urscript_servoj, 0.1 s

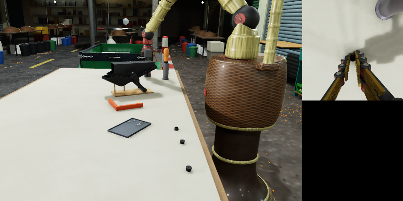R joints 42 44 28 69 1 39 -53, 535 -455 21, 0 1 -100, -17 98 0, 13. Torso joints 232. Base. Camera 461 1291 400, 2 -95 -31, -100 -3 1
servoj([0.7393, 0.7624, 0.4898, 1.2032, 0.0174, 0.6793, -0.9230])
rq_move(229)
set_torso([0.232])
set_base([0.000, 0.000, 0.0000])

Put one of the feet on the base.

servoj([0.7393, 0.7571, 0.4891, 1.2063, 0.0173, 0.6821, -0.9228])
rq_move(240)
set_base([0.000, 0.000, -0.0001])
